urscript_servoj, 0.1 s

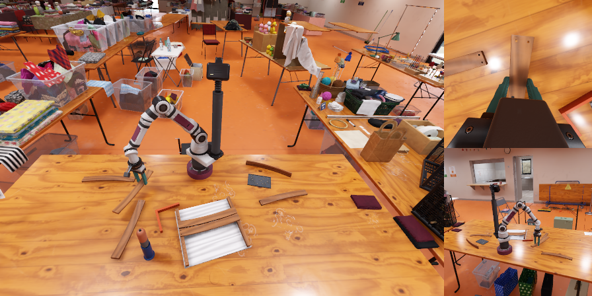R joints 18 34 112 -16 43 131, 340 -125 66, -6 -3 -100, -39 92 -1, 37. Camera 667 728 979, -61 -50 -62, -66 75 5
servoj([0.3193, 0.5866, 1.9575, -0.2783, 0.7475, 2.2926])
rq_move(137)

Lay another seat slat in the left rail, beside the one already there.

servoj([0.1905, 0.5297, 1.9820, -0.2909, 0.7907, 2.1767])
rq_move(169)
